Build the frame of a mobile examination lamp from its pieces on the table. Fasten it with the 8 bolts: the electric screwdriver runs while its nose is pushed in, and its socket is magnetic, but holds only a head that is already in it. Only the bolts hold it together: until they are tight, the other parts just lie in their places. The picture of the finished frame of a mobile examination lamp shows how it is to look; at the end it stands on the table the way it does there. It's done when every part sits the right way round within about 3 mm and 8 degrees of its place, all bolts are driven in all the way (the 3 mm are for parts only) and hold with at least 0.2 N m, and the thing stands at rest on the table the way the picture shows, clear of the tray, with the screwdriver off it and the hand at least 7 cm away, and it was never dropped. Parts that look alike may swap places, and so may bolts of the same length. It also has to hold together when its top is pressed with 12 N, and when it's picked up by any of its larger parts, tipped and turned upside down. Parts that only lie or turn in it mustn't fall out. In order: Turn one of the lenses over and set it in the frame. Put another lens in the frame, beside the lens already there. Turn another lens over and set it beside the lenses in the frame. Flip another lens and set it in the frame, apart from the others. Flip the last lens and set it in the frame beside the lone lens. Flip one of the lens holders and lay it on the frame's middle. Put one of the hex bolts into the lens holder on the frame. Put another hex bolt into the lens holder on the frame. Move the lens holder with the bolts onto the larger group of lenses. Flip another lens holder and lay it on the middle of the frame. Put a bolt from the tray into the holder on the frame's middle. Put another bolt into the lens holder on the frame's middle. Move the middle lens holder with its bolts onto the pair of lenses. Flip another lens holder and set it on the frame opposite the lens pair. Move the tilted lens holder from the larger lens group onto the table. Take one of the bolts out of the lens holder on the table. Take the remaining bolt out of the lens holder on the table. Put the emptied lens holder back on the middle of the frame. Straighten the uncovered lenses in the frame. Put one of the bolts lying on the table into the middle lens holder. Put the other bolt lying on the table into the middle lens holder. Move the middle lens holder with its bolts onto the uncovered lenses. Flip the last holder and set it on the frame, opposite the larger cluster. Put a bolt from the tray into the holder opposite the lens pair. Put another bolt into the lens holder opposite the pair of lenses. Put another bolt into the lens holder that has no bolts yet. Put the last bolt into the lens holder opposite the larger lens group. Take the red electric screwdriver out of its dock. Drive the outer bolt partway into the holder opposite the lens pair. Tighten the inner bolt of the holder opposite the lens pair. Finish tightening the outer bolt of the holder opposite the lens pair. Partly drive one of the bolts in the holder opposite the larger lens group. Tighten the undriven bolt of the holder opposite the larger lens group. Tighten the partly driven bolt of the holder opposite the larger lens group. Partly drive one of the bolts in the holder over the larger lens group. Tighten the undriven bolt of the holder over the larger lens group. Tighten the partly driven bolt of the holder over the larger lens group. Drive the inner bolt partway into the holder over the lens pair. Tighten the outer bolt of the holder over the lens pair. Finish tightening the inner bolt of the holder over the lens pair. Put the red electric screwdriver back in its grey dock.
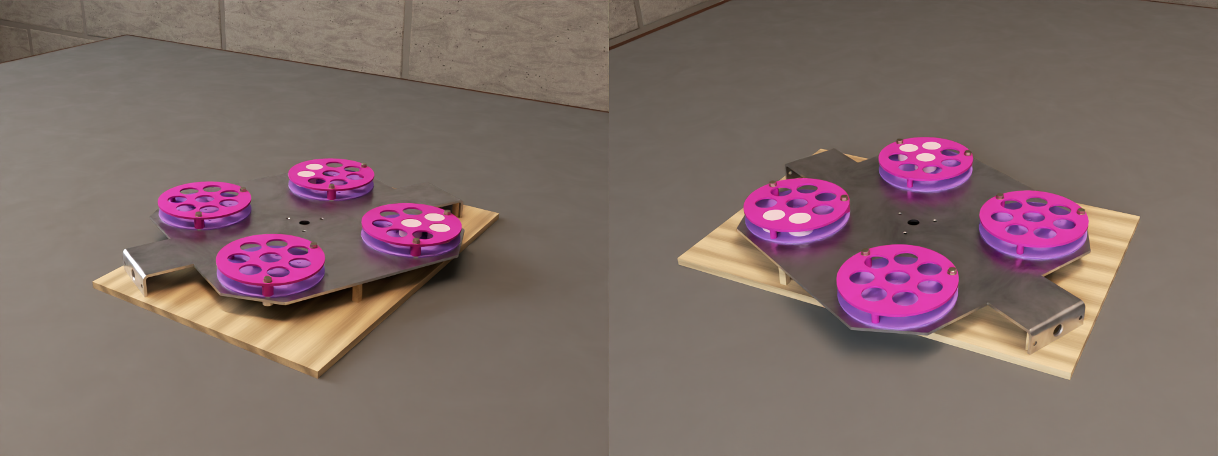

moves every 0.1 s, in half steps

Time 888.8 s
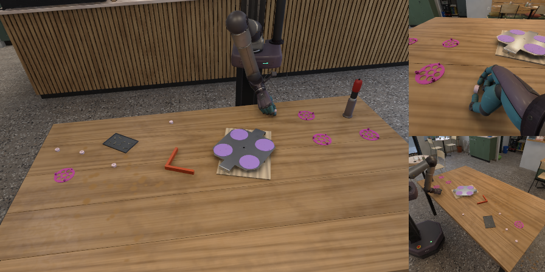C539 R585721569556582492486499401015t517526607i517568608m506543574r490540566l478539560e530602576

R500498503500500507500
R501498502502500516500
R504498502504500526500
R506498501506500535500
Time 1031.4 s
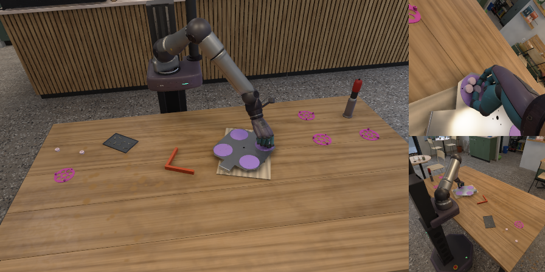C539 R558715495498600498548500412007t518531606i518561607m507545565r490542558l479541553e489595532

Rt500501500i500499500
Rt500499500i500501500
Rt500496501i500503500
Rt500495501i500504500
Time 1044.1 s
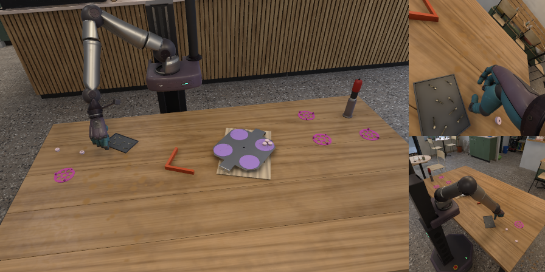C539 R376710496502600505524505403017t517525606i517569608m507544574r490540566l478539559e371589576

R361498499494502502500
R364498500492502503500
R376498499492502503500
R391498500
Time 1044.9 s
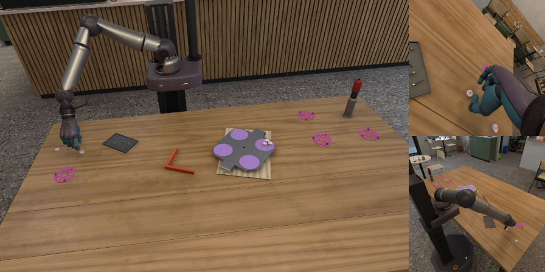C539 R345710496500600500522500402017t517525606i517569608m507544574r490540566l478539559e363601584

hold
R500498500
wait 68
R501500502500502503500
R501502502497504507500
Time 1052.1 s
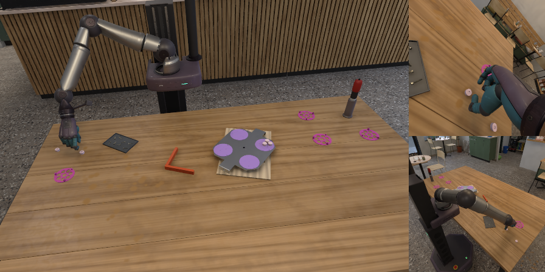C539 R345710496500600500522500402017t517525606i517569608m507544574r490540566l478539559e363601584

R501504502496506515500
R501506502494510522500
R501506502492514530500
R502508503491518536500
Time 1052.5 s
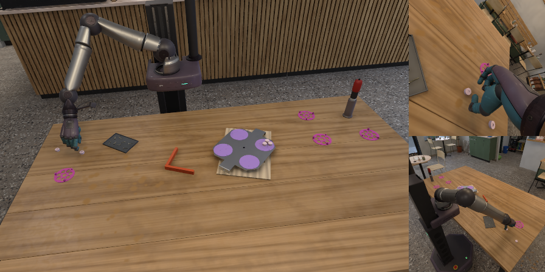C539 R344710496492600498518499402017t517525606i517569608m507544574r490540566l478539559e364599585

R504510502492520540500
R505512504493522542500
R504512502497522544500
R506510501497522544500e537468421
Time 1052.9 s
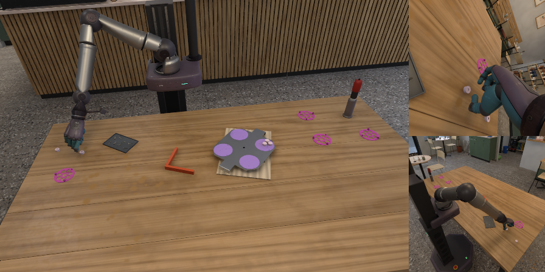C539 R344712496471596496508498400017t517525606i517569608m507544574r490540566l478539559e367594579

R504510499500520544500
R503510500501520546500
R501512502504518546500e542498401
R501514502504518546500
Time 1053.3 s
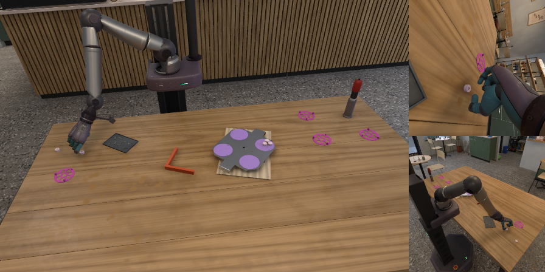C539 R343714496447585501496499400017t517525606i517569608m507544574r490540566l478539559e373591565

R501516502505516541500
R503522500504512536500
R503524500504508529500
R501526502504506522500
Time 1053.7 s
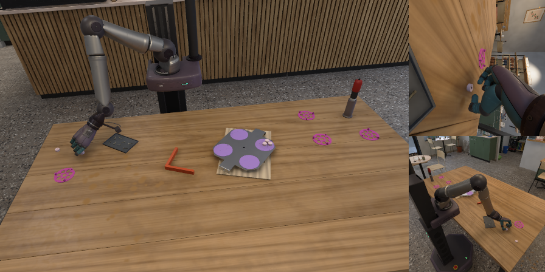C539 R342717496431572508489500401017t517525606i517569608m507544574r490540566l478539559e377595553

R501524502503504515500
R501520502503502510500
hold
R501508502500500503500
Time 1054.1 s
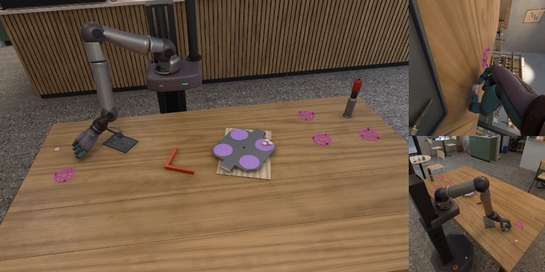C539 R342720496426567510487500401017t517525606i517569608m507544574r490540566l478539559e377599548

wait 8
R501498502
hold
hold
Rt501505500i501495500
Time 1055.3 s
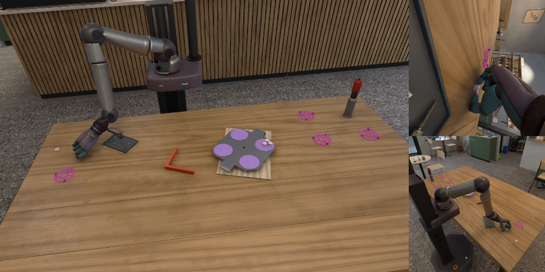C539 R342720496426567510487500401017t517525606i517569608m507544574r490540566l478539559e377600548

hold
Ri500495500
Rt500502500i500495500
Ri500495500
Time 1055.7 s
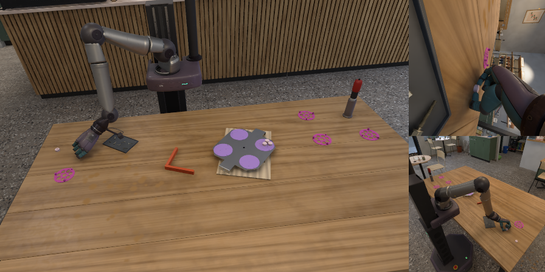C539 R342720496426567510487500401009t517529606i518562608m507544574r490540566l478539559e377600548

Rt500502500i500498500
Rt500500499i500499499m500500499
Rt500501499i500498499m500500497r500500497l501501498
hold
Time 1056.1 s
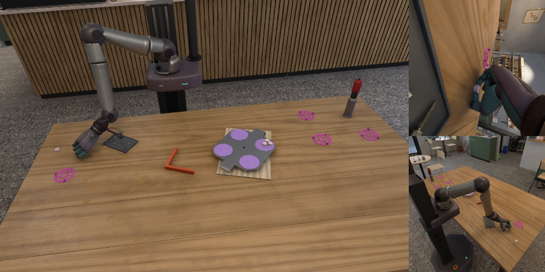C539 R342720496426567510487500401008t517530606i518562608m507544572r490540564l479540558e377600548

Rt501503499i501496499m500500497r500500497l501500497
Rm500500497r500500497l500500498
Rm500500497l500500498
Rm500500497r499501498l500501498
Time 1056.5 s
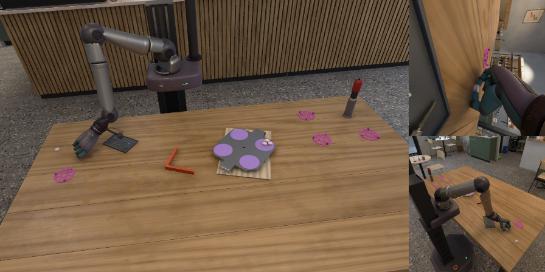C539 R342720496426567510487500401007t518531606i518561608m507544569r491540561l479540555e377600548

Rm500500497
Rr500501499
Rr500501499l500500499
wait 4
R501498502500500497500
R501494502499500496500
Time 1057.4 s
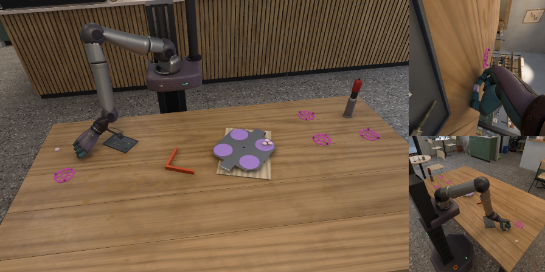C539 R342720496426567510487500401007t518531606i518562608m507544566r490542559l478540553e377600548

R502490503498500487500
R502488503498500480500e489478535
R501488502496500471500
R500490503495500462500t499501500i500495498
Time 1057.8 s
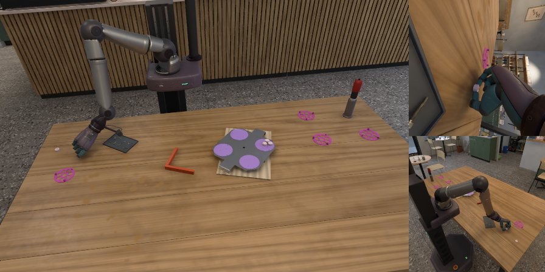C539 R343719496433574509487500401007t518531606i518562608m507544566r490542559l478540553e376597552

R498492501494500457500
R500494503494500455500
R498494501494500455500t500501499
R500496503493500453500i501496498
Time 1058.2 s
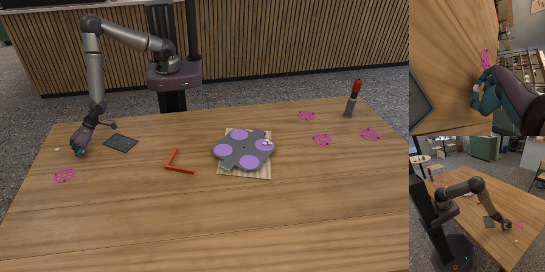C539 R343719496452587506487500401007t518531607i518561608m507544566r490542559l478540553e373594561

R498496501493500453500
R500498503493500453500
R498496501493500453500
R498496501495500452500
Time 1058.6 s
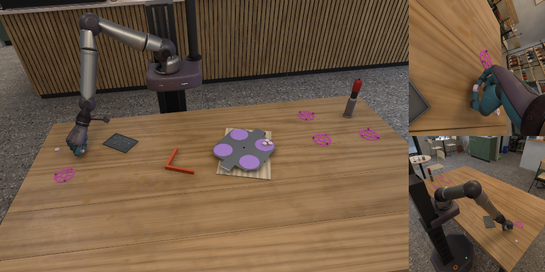C539 R344720496475597503487500401007t518531607i518561608m507544566r490542559l478540553e368596571

R498496501495500452500
R500498503495500452500
R500498503493500453500
R500500503493500453500
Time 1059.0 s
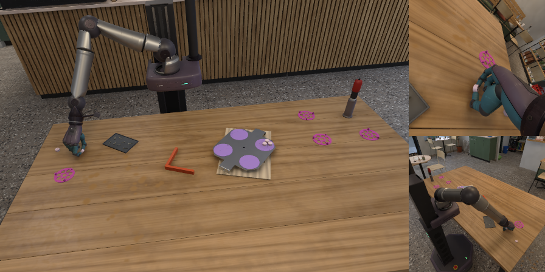C539 R344720496501600500487501401007t518531607i518561608m507544566r490542559l478540553e364601578

R498498501493500453500
R498500501493500453500
R498500501493500453500e480552510
R500502503493500453500
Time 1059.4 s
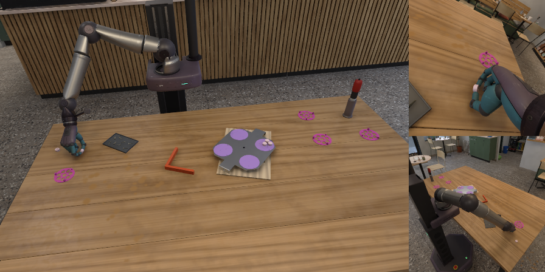C539 R345720496526597497487500401007t518531607i518561608m507544566r490542559l478540553e360609581

R498502501494500455500
R500504503496500456500
R498506501496500464500
R501508502495500469500
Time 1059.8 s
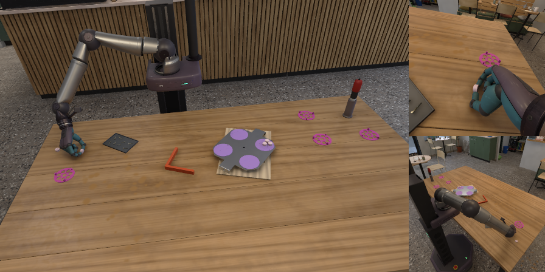C539 R346721496548588494487500401007t518531607i518561608m507544566r490542559l478540553e358618581

R501506502496500478500
R501506502
R501502502500500493500
R503502500
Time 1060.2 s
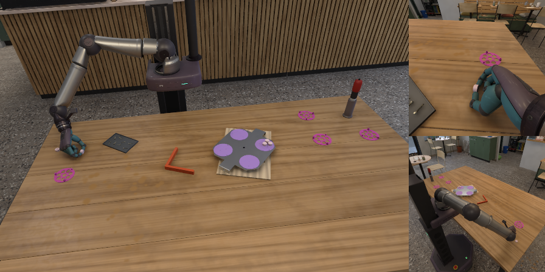C539 R346721496556582493487500401007t518531607i518561608m507544566r490542559l478540553e357623581

hold
hold
hold
hold
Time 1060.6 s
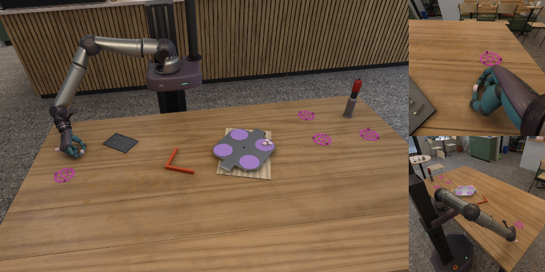C539 R346722496557582493487500401007t518531607i518561608m507544566r490542559l478540553e357623581

hold
hold
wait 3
Ri500498499
Rt500499500i500501500
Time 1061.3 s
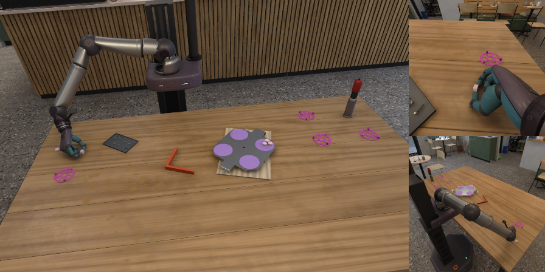C539 R346722496557582493487500401007t518531607i518561608m507544566r490542559l478540553e357623581

Rt500497501i500502500
Rt500495500i500504500
Rt499494501i499506499m500500502r500500502l500500502
Rt499498500m500500505r500498503l501498503
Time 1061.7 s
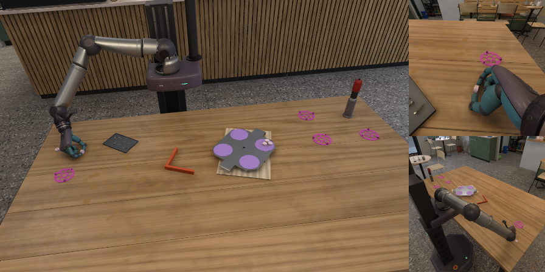C539 R346722496557582493487500401015t518526607i518566608m507544567r490542559l478540554e357623581

Rm500500506r500498504l501498503
Rt500501499m500500505r500498505l501499503
Rr500500504l500500503
Ri500499500r500500504l500500503
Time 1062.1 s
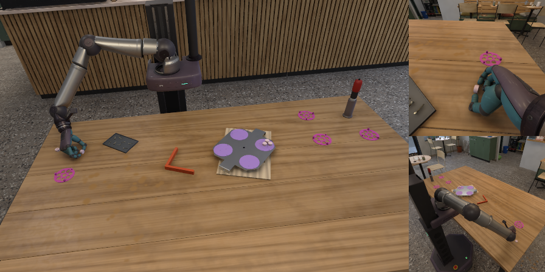C539 R346722496557582493487500401016t517525606i517569607m507544573r490539565l479538558e357623581

Rm500500501r500501504l500501503
Rr500501503l500501503
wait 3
Rr500500499
Rl500500499
Rr500500498
hold
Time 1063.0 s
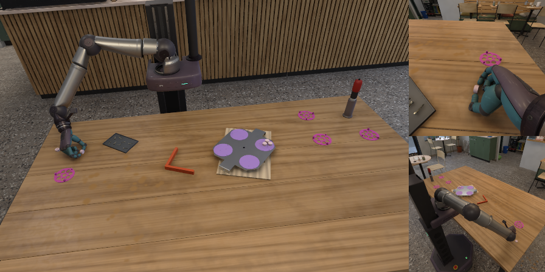C539 R346722496556582493487500401015t517526606i517568607m507544574r490540568l479539561e357623581

Rr500500498l499500499
hold
hold
hold
hold
Rl501500500
hold
Rr499500500
Rl500499499
hold
Rr501500500
hold
hold
hold
Rl501500501
Rl500501501
hold
hold
Rr499500500
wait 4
Rr501500500
R501498502500500503500
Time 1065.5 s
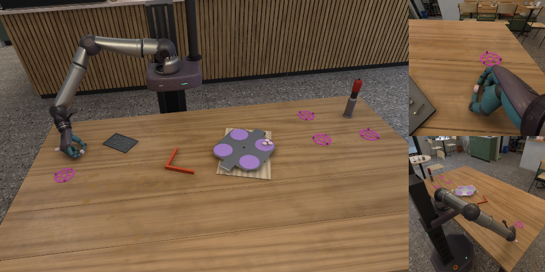C539 R346722496557582493487500401015t517526606i517568607m507544574r490540566l479539560e357623581

R503498500500500507500
R504496502502500516500l501499500
R504494502504500526500
R505492504504500536500
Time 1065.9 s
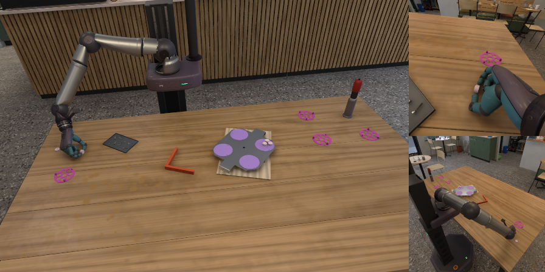C539 R346721496549587494487500401015t517526606i517568607m507544574r491540566l479539560e357620581

R504492502505500541500
R506494501504500544500l500501500
R506496501506500545500
R506498501505500548500
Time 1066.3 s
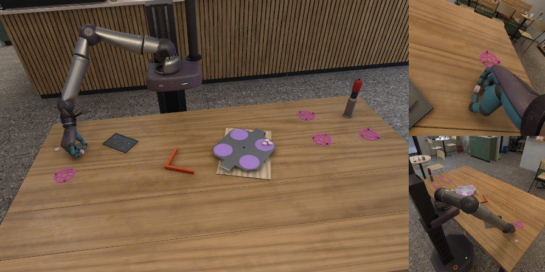C539 R346721496530595496487500401015t517526606i517568607m507544574r491540566l479539560e359611581

R506498501505500548500
R506498501505500548500
R503496500505500548500
R503496500505500548500
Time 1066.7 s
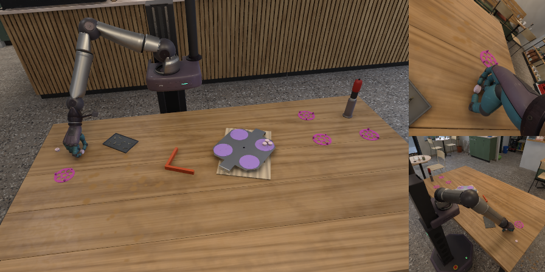C539 R345721496502600500487500401015t517526606i517568607m507544574r491540566l479539560e363603579

R506498501507498547500
R506498501507500547500
R506498501507500547500
R504498502505500548500
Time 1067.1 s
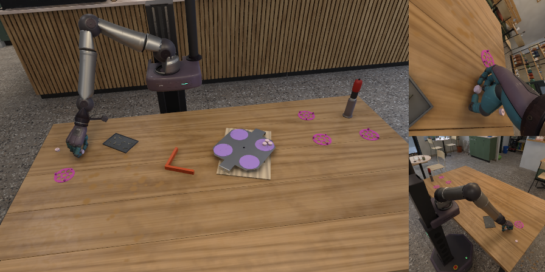C539 R345721496477597503487500401015t517526606i517568607m507544574r491540566l479539560e367598572

R503498500505500548500
R504498502505500548500e528490440
R503500500505500548500
R504500502507500547500
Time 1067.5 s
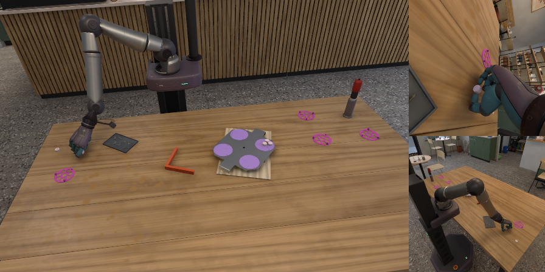C539 R344721497453588506487500401015t517526606i517568607m507544574r491540566l479539560e371595563

R506500501506500545500
R506498501504500544500
R504500502505500541500
R504500502505500534500
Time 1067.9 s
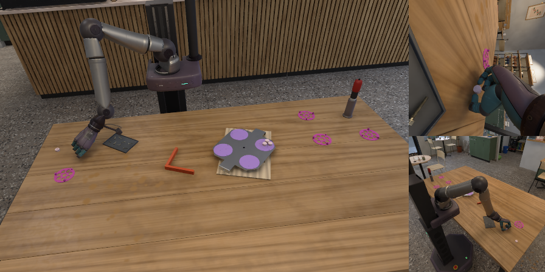C539 R344720497434575508487500401015t517526606i517568607m507544574r491540566l479539560e375597553

R502500503504500526500
R501500502503500518500
R501500502501500512500
hold
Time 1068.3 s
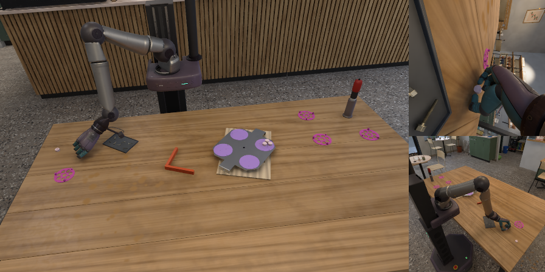C539 R343720497427568509487500401015t517526606i517568607m507544574r491540566l479539560e377599548

hold
R501498502
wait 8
Rt500505500i500496500
hold
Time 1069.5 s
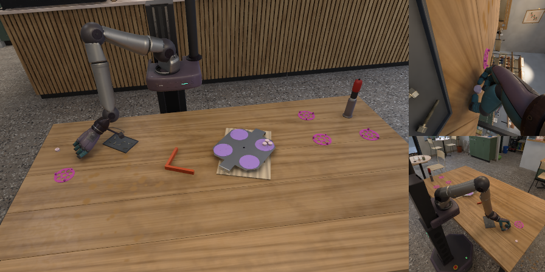C539 R343720497426567510487500401015t517526606i517568607m507544574r491540566l479539560e378599547

Ri500496500
Rt500502500i500496501
Ri500495500
Rt500498499i500499499
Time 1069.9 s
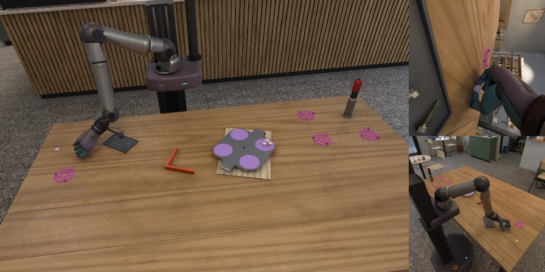C539 R343720497426567510487500401008t517530607i518563608m507544574r491540566l479539560e378599547

Rt500501499i500498498m500500498r500500498l500500498
Ri500499499m500500497r500500497
Rt501503499i501498499m500500497l500500497
Rt501503499i501497499m500500497r500500497
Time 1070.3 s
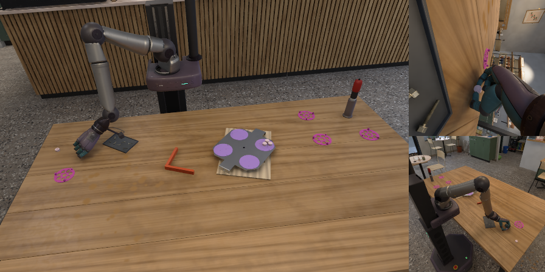C539 R343720497426567510487500401008t517530606i518562607m507544571r491540563l479539557e378599547

Rm500500497r500500497l500500498
Rm500500497l500500498
Rm500500497r499501498l500501498
Rt500502499
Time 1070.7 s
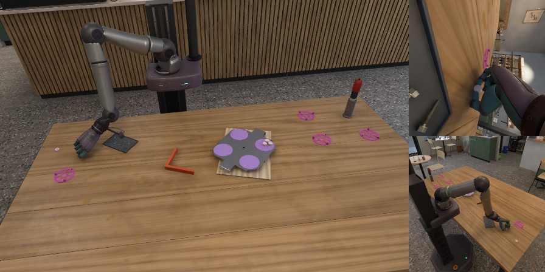C539 R343720497426567510487500401007t518531606i518562607m507544567r490540560l479540554e378599547

Ri500496499l500501499
Rr500501499
hold
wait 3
R501496502500500497500
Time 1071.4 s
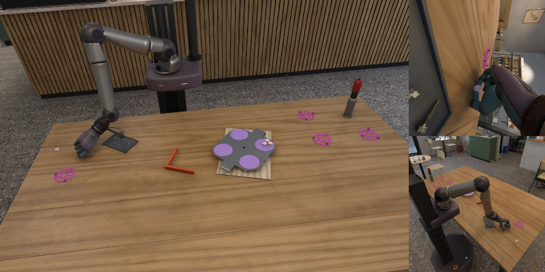C539 R343720497426567510487500401007t518531606i518562608m507544566r490541559l478541554e378599547

R501494502500500493500
R501490502497500482500
R500488503496500474500e484476546
R500490503495500462500
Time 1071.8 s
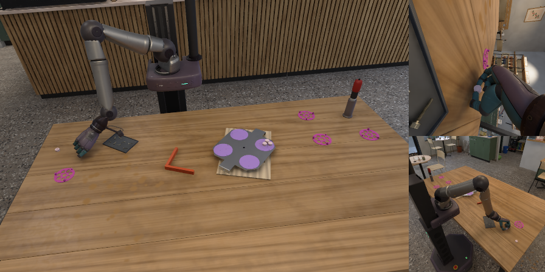C539 R344720497431572509487500401007t518531606i518562608m507544566r490541559l478541554e377597550

R498492501494500455500
R500494503495500452500
R500494503494500450500
R500494503494500450500
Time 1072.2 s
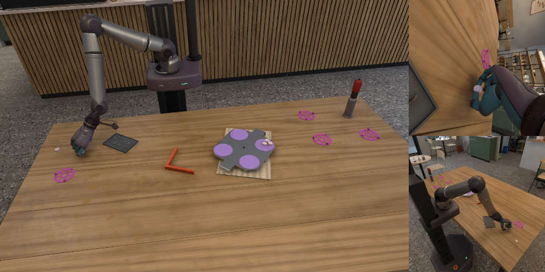C539 R344719496451587507487500401007t518531606i518562608m507544566r490541559l478541554e373594560

R500496503494500450500i501496498
R498496501494500450500
R498496501494500450500
R498496501494500450500
